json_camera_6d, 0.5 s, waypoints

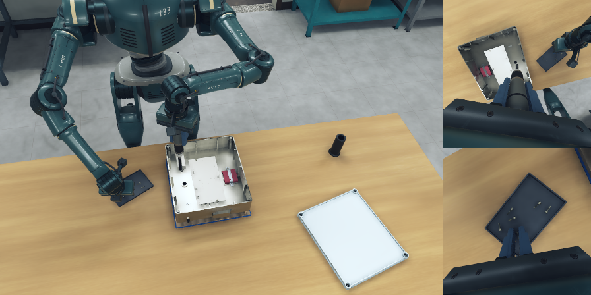R -361 167 1376, -5 29 96, 100 1 4, 9. L -134 -25 1170, -4 62 78, -95 -27 16, 30. Base. Camera 1978, 4 -62 -79
{"right": {"position": [-0.361, 0.167, 1.376], "rotation": [0.000, -0.957, 0.289, 0.999, 0.013, 0.044], "gripper": 0.009}, "left": {"position": [-0.134, -0.025, 1.170], "rotation": [-0.315, 0.733, -0.603, -0.948, -0.272, 0.163], "gripper": 0.030}, "base": [0.000, 0.000, 0.000]}

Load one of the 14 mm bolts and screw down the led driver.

{"right": {"position": [-0.362, 0.167, 1.377], "rotation": [0.001, -0.957, 0.289, 0.999, 0.014, 0.043], "gripper": 0.000}, "left": {"position": [-0.134, -0.025, 1.169], "rotation": [-0.315, 0.734, -0.602, -0.948, -0.272, 0.164], "gripper": 0.000}, "base": [0.000, 0.000, 0.000]}
